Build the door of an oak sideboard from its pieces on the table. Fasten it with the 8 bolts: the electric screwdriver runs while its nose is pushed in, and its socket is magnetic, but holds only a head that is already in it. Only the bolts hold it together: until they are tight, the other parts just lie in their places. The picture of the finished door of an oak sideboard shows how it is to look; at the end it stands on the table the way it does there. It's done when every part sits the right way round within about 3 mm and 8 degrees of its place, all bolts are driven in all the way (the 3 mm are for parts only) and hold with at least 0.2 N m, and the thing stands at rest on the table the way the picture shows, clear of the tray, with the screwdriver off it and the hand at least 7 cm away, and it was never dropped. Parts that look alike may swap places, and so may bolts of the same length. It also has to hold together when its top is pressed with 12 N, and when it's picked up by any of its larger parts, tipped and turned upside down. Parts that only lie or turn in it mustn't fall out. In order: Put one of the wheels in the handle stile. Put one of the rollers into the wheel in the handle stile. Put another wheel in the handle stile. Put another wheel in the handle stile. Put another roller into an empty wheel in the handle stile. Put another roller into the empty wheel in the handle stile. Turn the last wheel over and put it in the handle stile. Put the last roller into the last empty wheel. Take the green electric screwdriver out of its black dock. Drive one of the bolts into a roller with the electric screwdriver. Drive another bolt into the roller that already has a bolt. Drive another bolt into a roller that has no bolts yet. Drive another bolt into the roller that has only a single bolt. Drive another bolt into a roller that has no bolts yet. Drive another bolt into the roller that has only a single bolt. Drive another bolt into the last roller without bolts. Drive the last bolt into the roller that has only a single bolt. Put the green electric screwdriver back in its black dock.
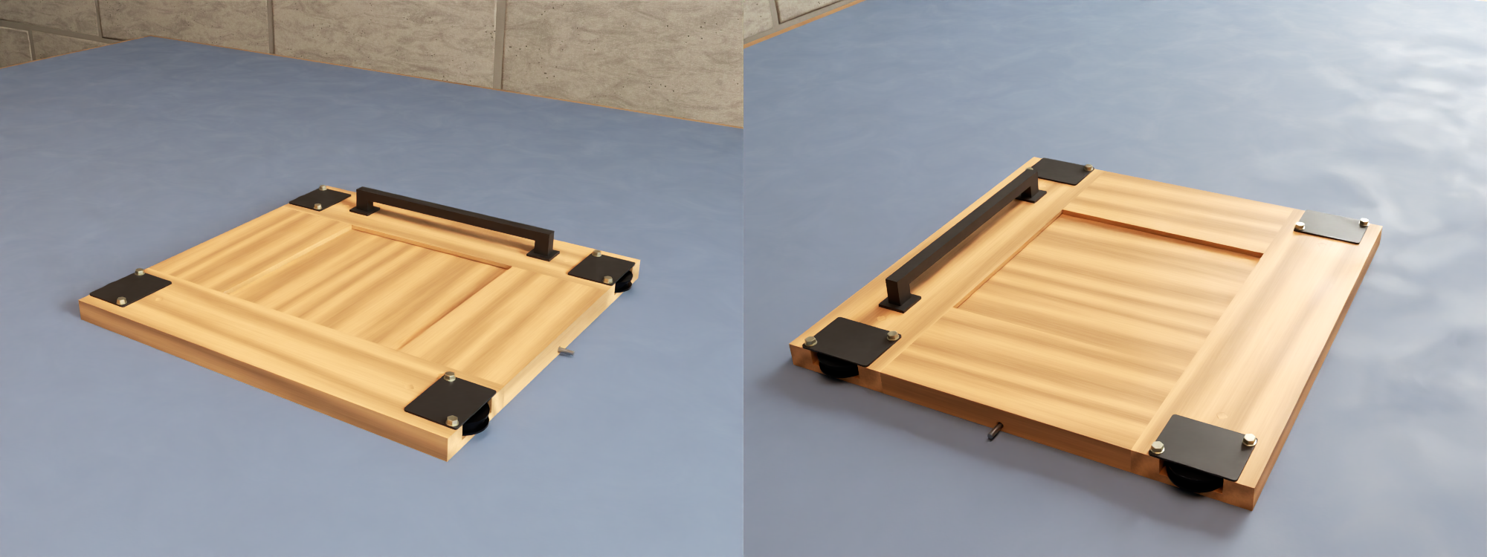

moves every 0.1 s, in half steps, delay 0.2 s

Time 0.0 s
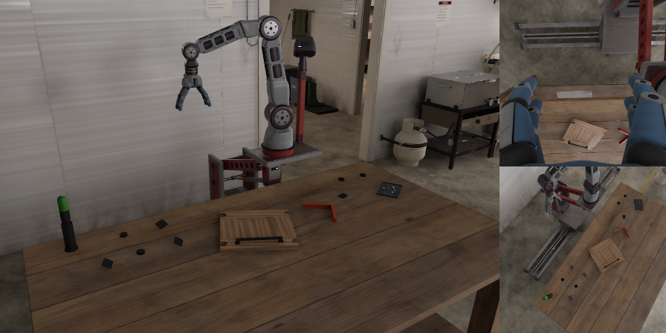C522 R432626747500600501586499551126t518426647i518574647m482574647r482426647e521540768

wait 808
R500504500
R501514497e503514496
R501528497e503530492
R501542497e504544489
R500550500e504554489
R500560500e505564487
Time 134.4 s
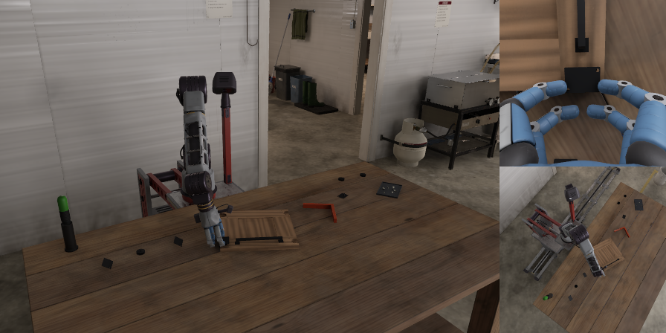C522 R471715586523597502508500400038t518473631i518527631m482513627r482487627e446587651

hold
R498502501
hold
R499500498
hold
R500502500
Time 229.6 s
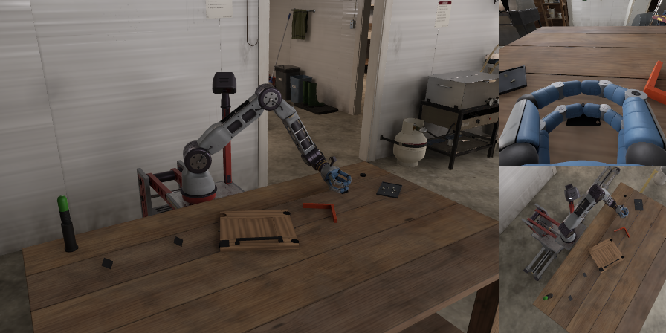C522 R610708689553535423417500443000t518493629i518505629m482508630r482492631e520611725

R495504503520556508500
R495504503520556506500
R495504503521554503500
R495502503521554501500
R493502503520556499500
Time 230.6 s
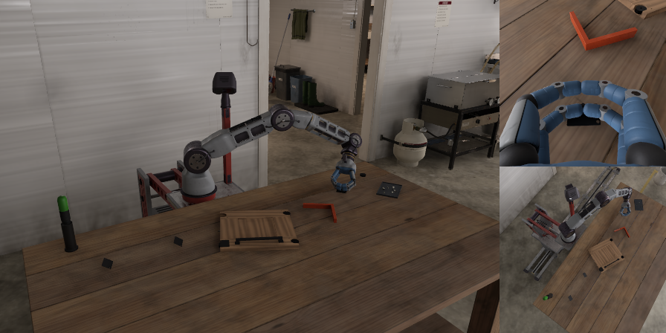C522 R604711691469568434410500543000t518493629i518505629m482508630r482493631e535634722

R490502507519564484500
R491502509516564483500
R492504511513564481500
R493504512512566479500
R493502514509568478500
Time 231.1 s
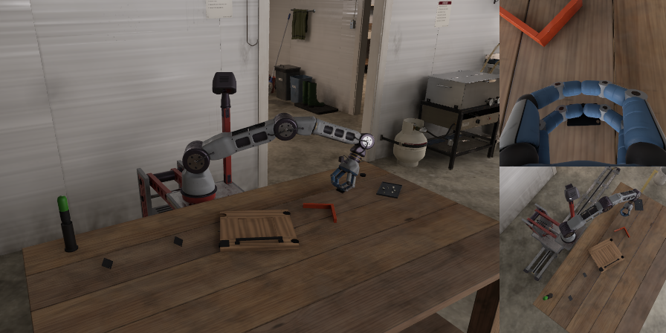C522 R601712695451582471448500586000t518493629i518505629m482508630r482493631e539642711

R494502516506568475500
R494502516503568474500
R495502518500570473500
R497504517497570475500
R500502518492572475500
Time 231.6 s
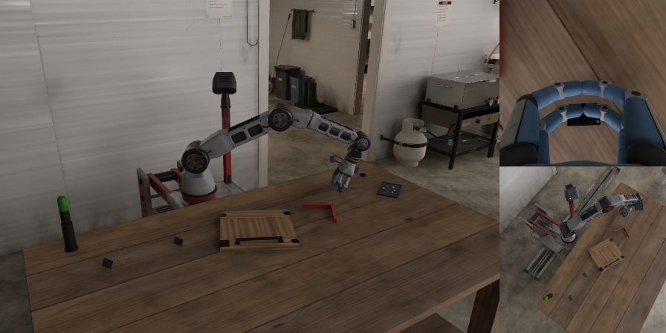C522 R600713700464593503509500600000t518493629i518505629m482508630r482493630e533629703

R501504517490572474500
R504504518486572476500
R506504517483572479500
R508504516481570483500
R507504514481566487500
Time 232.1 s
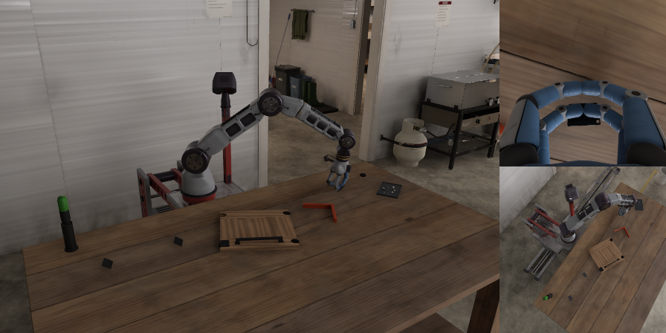C522 R601715705492599508569500572000t518493629i518505629m482508630r482493630e522612703

R507506510480560490500
R506508508480554492500
R506508508484546494500
R504510505488536497500
R502516504491524500500
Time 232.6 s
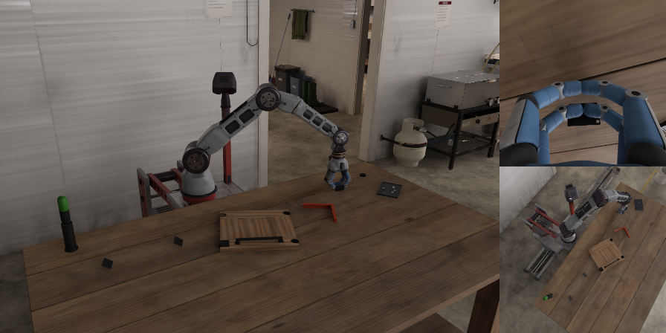C522 R603716707503600491597500524000t518493629i518505629m482508630r482493630e519608710

R501516502496512500500
R502508499497504499500
hold
hold
hold
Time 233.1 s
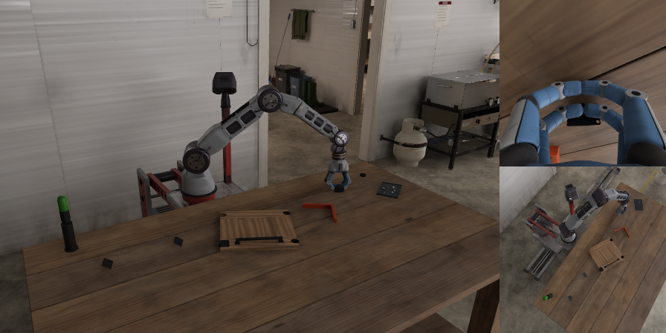C522 R604719708502599484600500508000t518493629i518505629m482508630r482492630e521610713

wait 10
Ri500495497m500493496
R498502501503500501500r500507496
R499504503504500500500t500502499i500496498m500494497r500506497
R500504504509500500500
R501502506512500501500i500497498m500495497
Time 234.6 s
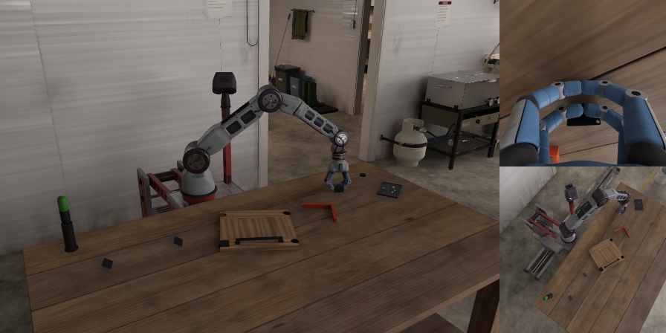C522 R604719708502599485600500509000t518493629i518505629m482508630r482493630e521610713

R501504506513500500500r500505497
R499504507514500502500i500497498
R500502504510500502500t500501500i500499499m500497498r500504498
Rt500497500i500504500m500501499r500499499
Rt500494501i500508501m500505500r500494500
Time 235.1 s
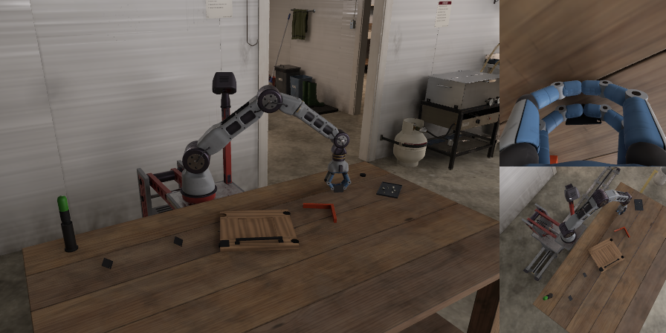C522 R604720709501600494600499508000t518493629i518505629m482508630r482492630e521610710

Rt500494501i500508501m500506501r500493500
hold
hold
hold
hold
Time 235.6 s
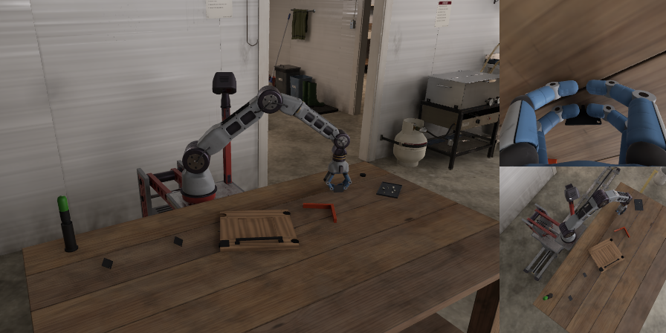C522 R604720710501600496600500508010t518487631i518513630m482513630r482486630e521610710

R500502500504500500500
R500502500509500500500
R500502500509500500500r500501500
R499502503
R499502507
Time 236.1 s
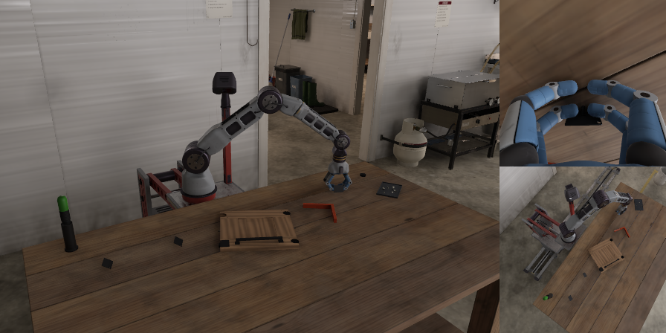C522 R604720710501600499600499508012t518486631i518514630m482514631r482485630e521611709

R500502509
R499502512
R500500513
R499500516
R498500514
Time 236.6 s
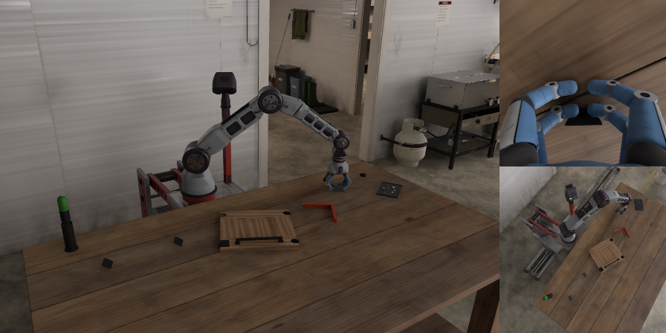C522 R603721712501600501600499508012t518486631i518514630m482514631r482486630e521611709

R498500510
hold
hold
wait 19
R500496500
R500490500
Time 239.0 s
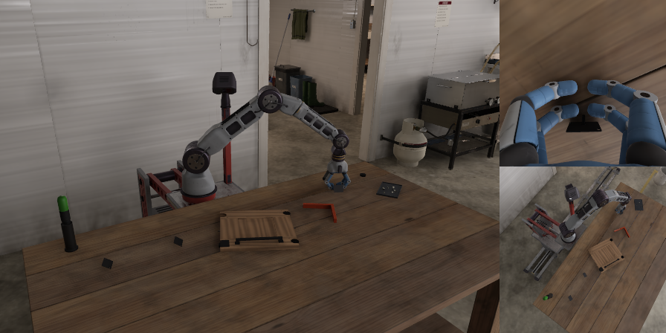C522 R603721715501600501600499508012t518486631i518514630m482514631r482486630e521610711

R501482502
R502474504
R501468502503500501500
R499464498507500501500t500499500r500499500
R499468494519500502500t500496500i500504500m500504500r500495500
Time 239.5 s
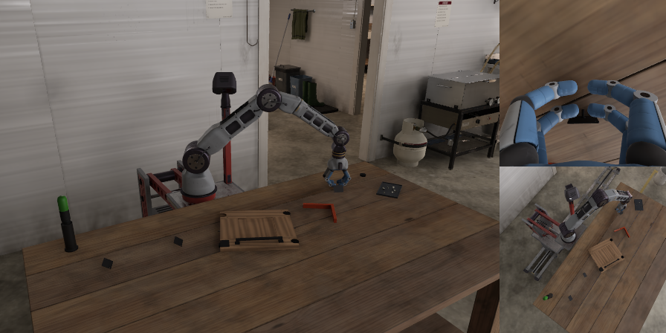C522 R603716715501600502600499508012t518486631i518514630m482514631r482486630e520609711

R500476487533500504500t500492500i500507500m500508500r500492500
R501484479545500505500t500490500i500510500m500510500r500490500
R505490478554500505500t500489500i500511500m500511500r500489500
R504496476556500506500t500490500i500512500m500511500r500489500
R503498474557500504500t500493500i500508500m500508500
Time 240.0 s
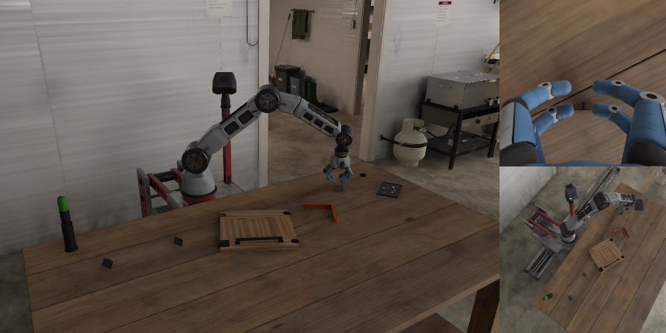C522 R603709713498596528600500508029t518477631i518522631m482522631r482478630e519608703

R503500474557500504500
R502504472556500506500
R502508472556500506500
R502512472558500506500
R502514472553500504500
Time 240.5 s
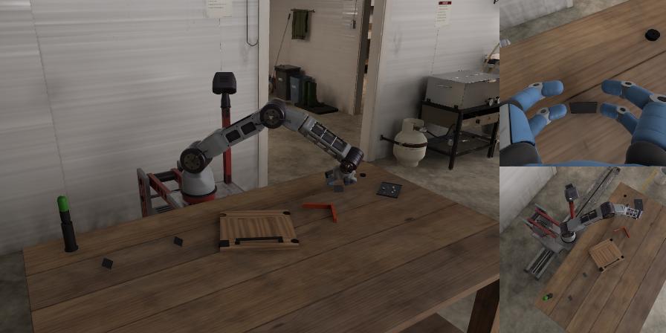C522 R604708708494572569600500508047t518468631i518532631m482532631r482469630e525620686

R501514475548500504500
R500514482542500504500
R499516489533500504500
R500514500523500502500
R500514509514500502500
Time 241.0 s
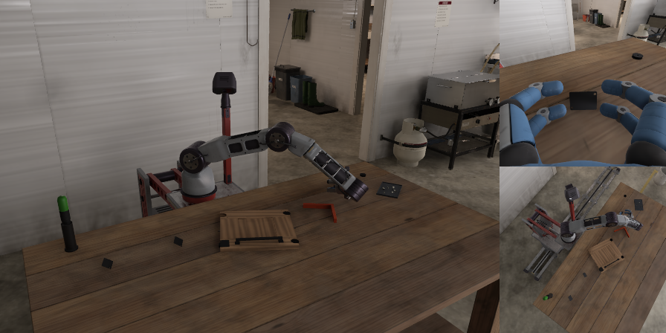C522 R604710702493531595600500508048t518468631i518532631m482532631r482468630e532641672

R500512509507500501500
hold
hold
hold
hold
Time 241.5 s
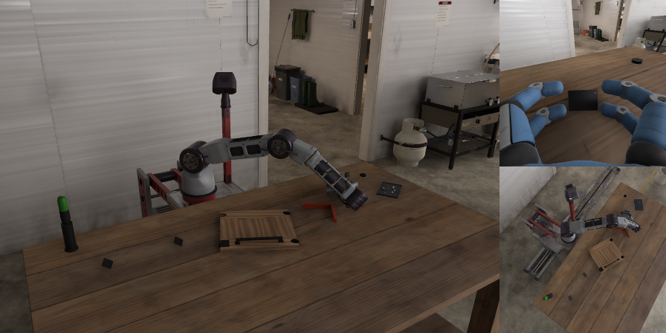C522 R604713703493522597600500508048t518468631i518532631m482532631r482468630e534648671

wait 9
R500500504
R500502509
R499504512
R501504511
R501502506
hold
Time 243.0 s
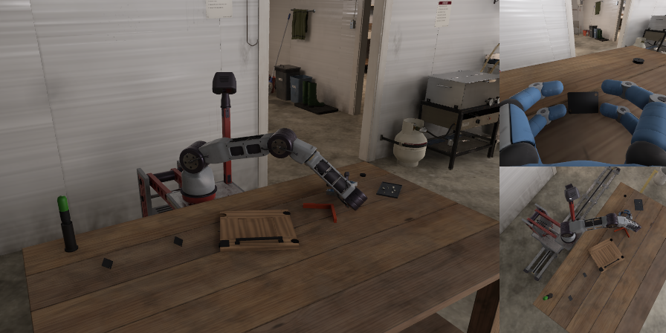C522 R604713705493522597600500508048t518468631i518532631m482532631r482468630e534648672

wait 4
Rt500503500i500496500m500497500r500503500
Rt500507500i500493500m500493500r500507500
Rt500509500i500495500m500495500r500510500
Rt500505500i500495500m500495500r500505500
Rt500503500i500495500m500499500r500499500
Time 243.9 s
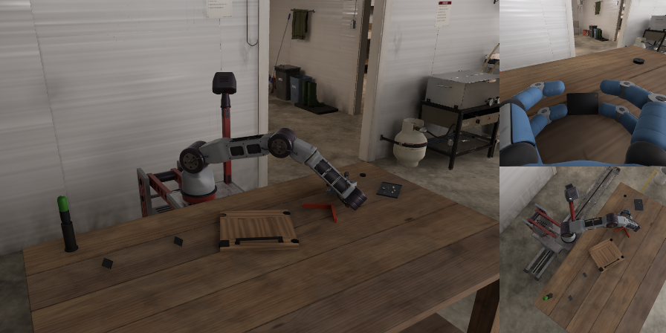C522 R604713705493522597600500508041t518471631i518529631m482529631r482471630e534648672

Rm500499499
Rt500502500
Rt500498499m500498499r500502499
Rt500500498i500496498m500494498r500506498
Rt500502498i500493497m500491497r500509497
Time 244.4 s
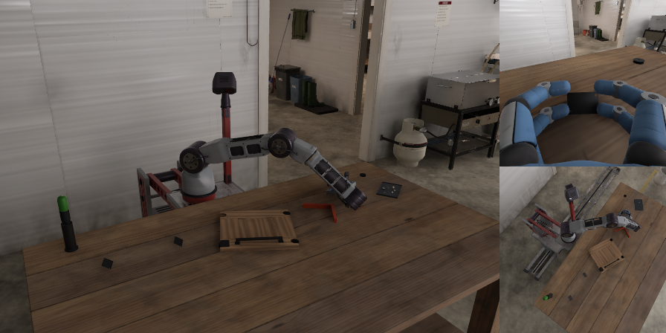C522 R604713705493522597600500508028t518477631i518522631m482527631r482472631e534648672

Rt500504498i500492496m500490496r500511496
Rt500503499i500495498
hold
hold
hold
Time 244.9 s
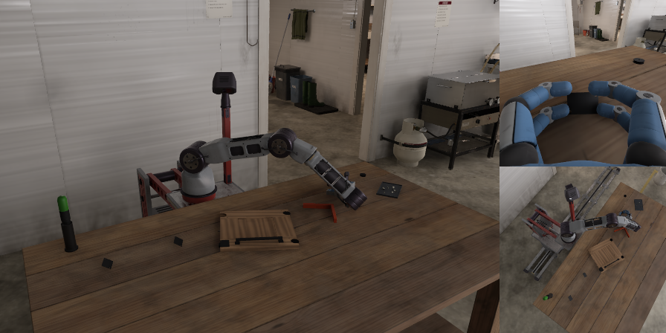C522 R604713705493522597600500508019t518479628i518515627m482527631r482473631e534648672

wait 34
Rm500489496
hold
hold
hold
hold
hold
hold
hold
hold
hold
hold
hold
hold
hold
hold
hold
hold
hold
hold
hold
hold
hold
hold
hold
hold
hold
R500492500
R498482501
R494474496498496501500
R488472488493490499500
R470476474486478498500
R452480461480468496500
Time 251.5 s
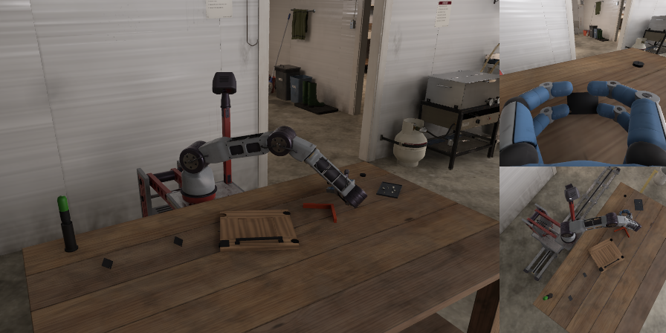C522 R604710705492523597600500509017t518480628i518514627m482527631r482473631e534645672

R439486452474460492500
R432486446471454490500
R429486443469450486500
R426490442468448484500
R421492442469448482500
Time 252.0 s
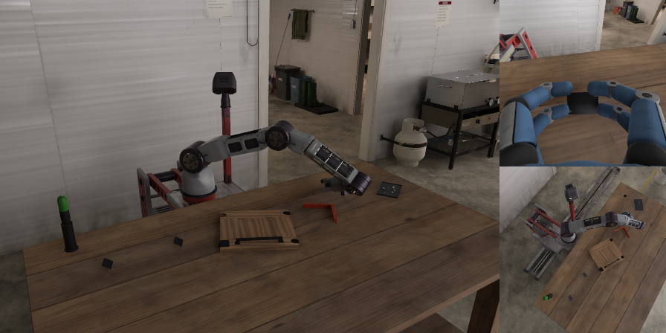C522 R590705694466542584593499538017t518480628i518514627m482527631r482473631e531638672

R421496440472448478500
R419496437473446475500
R418498435475446474500
R420500434478448473500
R423500432482450471500
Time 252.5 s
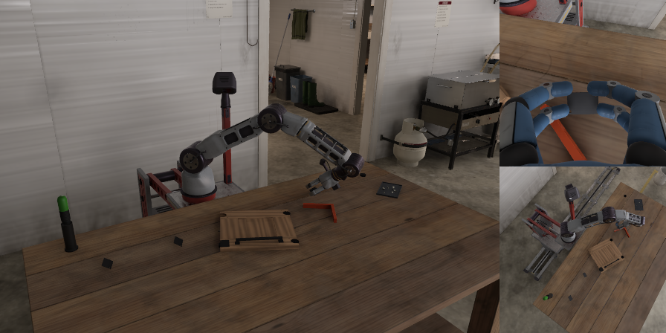C522 R568704677445569548566500576017t518480628i518514627m482527631r482473631e522620677

R425500432485450469500
R426502433487450468500
R430504436490452469500
R433506439492456470500
R441514446496462473500
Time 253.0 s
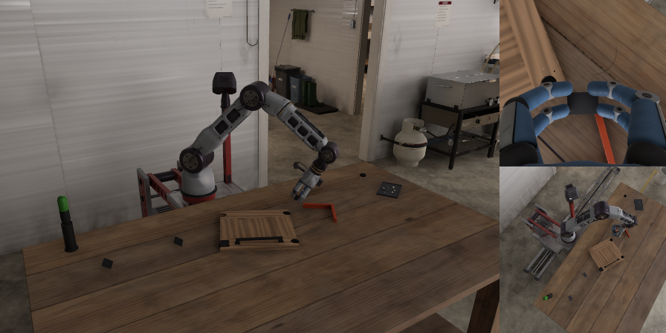C522 R549705660452586515529500596017t518480628i518514627m482527631r482473631e503598681

R453520458497470479500
R472524474498480487500
R488524488
R496518497499498498500
R500508500
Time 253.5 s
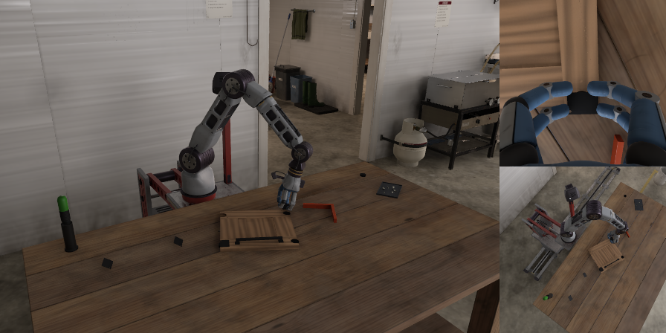C522 R535709646471596498495501600017t518480628i518514627m482527631r482473631e488587681

hold
hold
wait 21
R501502502501500502500
R501504502501500506500
R501504502
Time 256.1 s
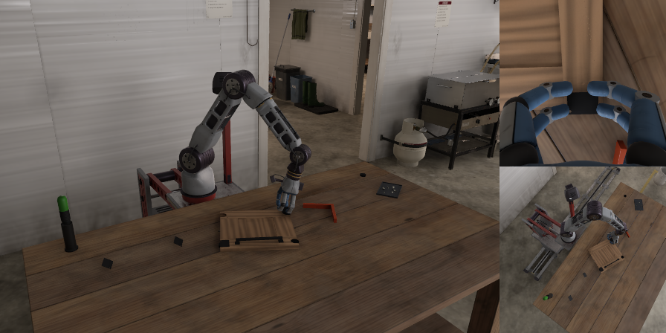C522 R534712645473596497493501600017t518480628i518514627m482527631r482473631e489588680

hold
R500502500
R500504500
hold
R498500501
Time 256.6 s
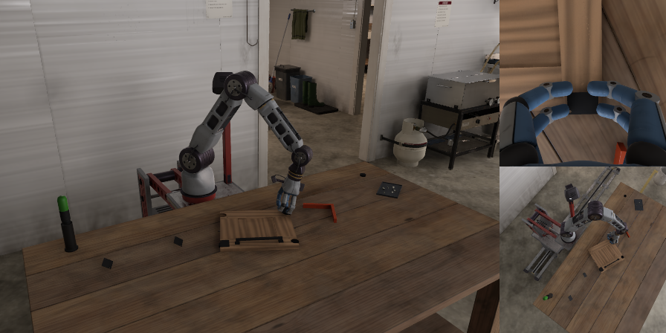C522 R534712645470595497493501600017t518480628i518514627m482527631r482473631e491589680

hold
R500502500
R502502499
R502500499
hold
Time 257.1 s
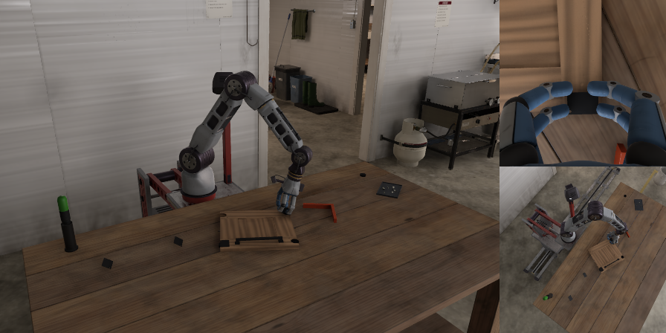C522 R534713645470595497493501600017t518480628i518514627m482527631r482473631e491589680

R501500502
hold
R498500501
hold
R499500498
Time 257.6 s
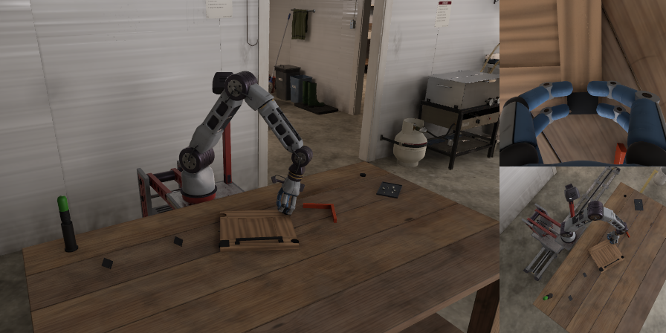C522 R534713645470595497493501600017t518480628i518514627m482527631r482473631e491589680

hold
R502502499
hold
hold
hold
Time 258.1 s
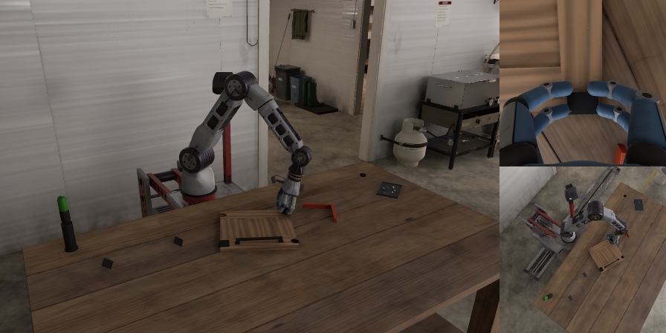C522 R534713645470595497493501600017t518480628i518514627m482527631r482473631e491589680

hold
hold
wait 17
R498502501
R497504499499498498500
R497506499
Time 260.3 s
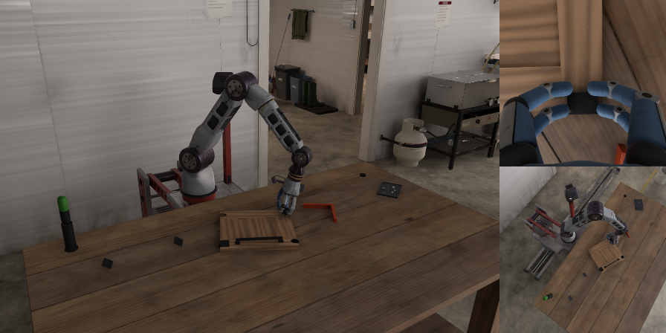C522 R534713645470595497493501600017t518480628i518514627m482527631r482473631e491589680

R497506499
R500506500
hold
hold
hold
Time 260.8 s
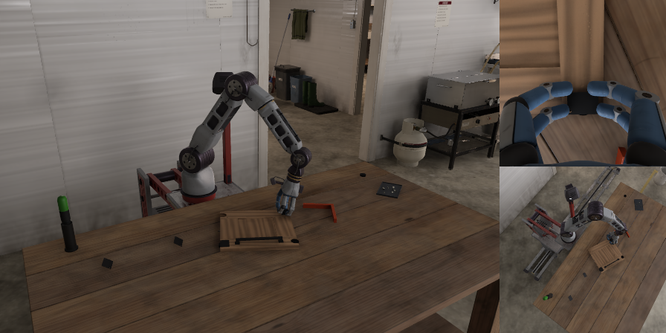C522 R533714645471596497492501600017t518480628i518514627m482527631r482473631e491589679

R499500498
R499502498
hold
hold
R501502502
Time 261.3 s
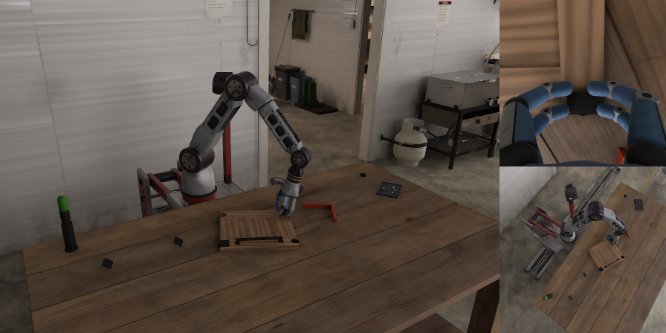C522 R533715645471596497492501600017t518480628i518514627m482527631r482473631e491589679

hold
hold
R500500500
hold
hold
hold
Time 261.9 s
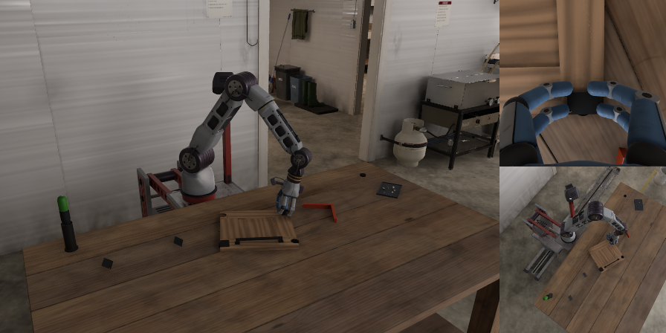C522 R534715645471596497492501600017t518480628i518514627m482527631r482472631e491589679

R500502500
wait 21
Rt500499501i500501501m500491497r500510497
Rt500496501i500507502m500495498r500505498
Rt500491502i500514503m500501499r500500499
Rt500490502i500515503m500504500r500497500
hold
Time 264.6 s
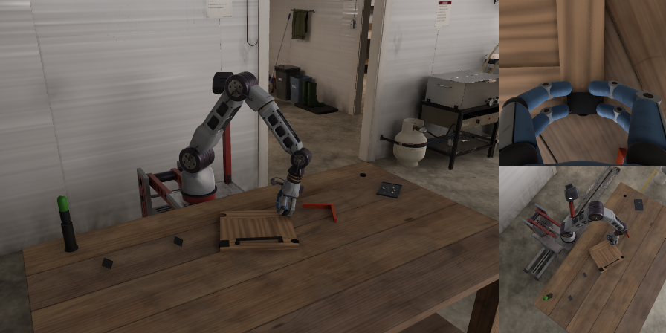C522 R534715645471596497492501600020t518479629i518515628m482527631r482472631e492590679

Rt500497500
hold
hold
hold
hold
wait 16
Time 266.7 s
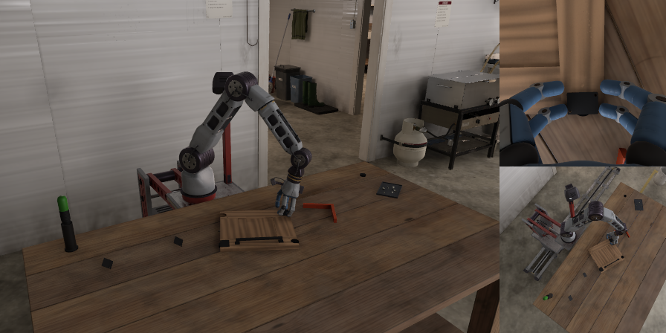C522 R534715645471596497492501600045t518469630i518530631m482530630r482470631e492590679

hold
hold
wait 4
R500496500
R500488500
R503482501t500499500i500502500m500501500r500498500
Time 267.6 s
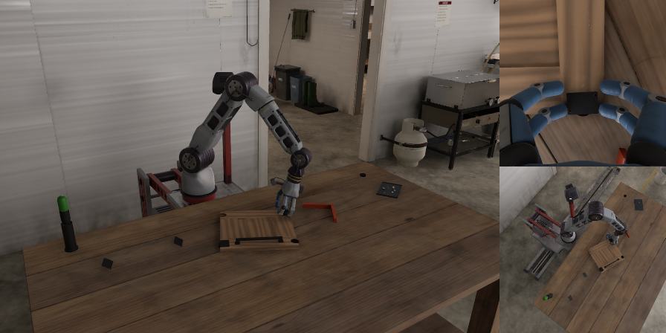C522 R534715645471596497492501600045t518469630i518530631m482530630r482470631e492590679

R509484500501500497500
R518488500m500501500
R530496503503500496500
R540504505504500494500
R537508502
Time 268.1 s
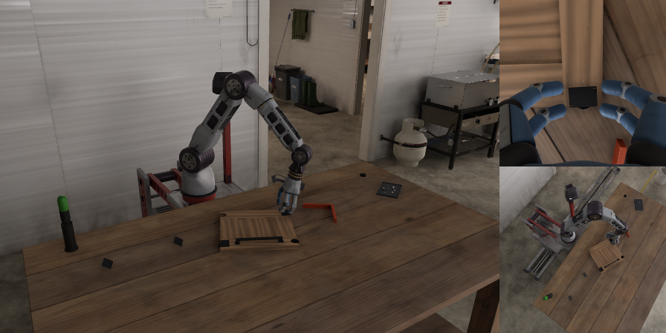C522 R536711645472596497492501600047t518468630i518532631m482531631r482468631e490589680

R527512500501500497500
R513516500501498497500
R504514500
hold
R500502500
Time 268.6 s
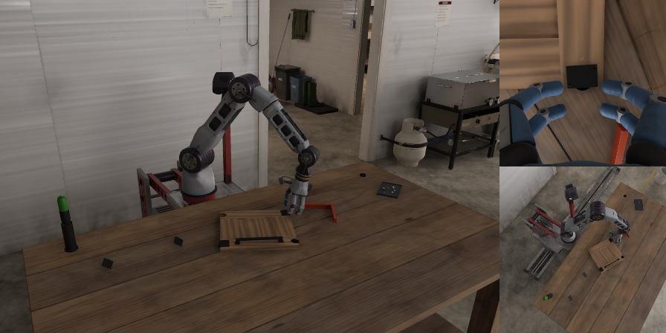C522 R544714646475597498492499600047t518468630i518532631m482532631r482468631e495592679

hold
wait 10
R500504500
R500510500
R498514501500498500500
R498512501500496500500
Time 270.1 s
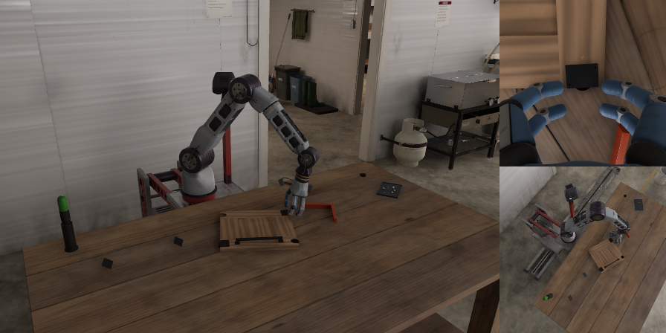C522 R544715646476597498491499600047t518468630i518532631m482532631r482468631e495592679

R498508501500496500500
hold
hold
hold
hold
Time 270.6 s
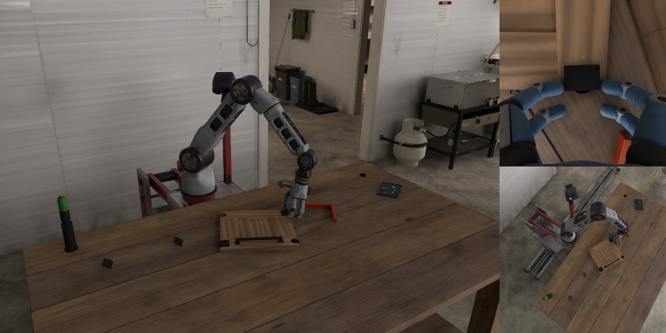C522 R543718646476597498489499599047t518468630i518532631m482532631r482468631e496593679

hold
Rt500501500i500498500m500498500r500502500
Rt500505500i500494500m500494500r500506500
Rt500508500i500491500m500491500r500509500
Rt500510500i500489500m500489500r500511500
Rt500501499i500499499m500499499r500501499
Rt500503498i500495497m500499498r500501498
Rt500505496i500491495m500498497r500503497
